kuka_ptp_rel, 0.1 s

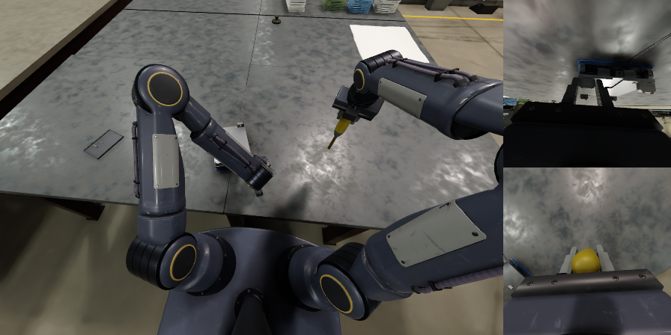R joints -32 16 -27 98 -31 51 44, 515 -252 257, 38 -17 -91, -42 -91 0, 34. L joints -10 55 28 125 -114 72 -39, 448 64 55, 67 21 -71, -29 96 1, 31. Torso joints 453. Base. Camera 40 7 690, 51 6 -86, 11 -99 0

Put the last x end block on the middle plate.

R: GRIP(0.4)
L: GRIP(46.2)
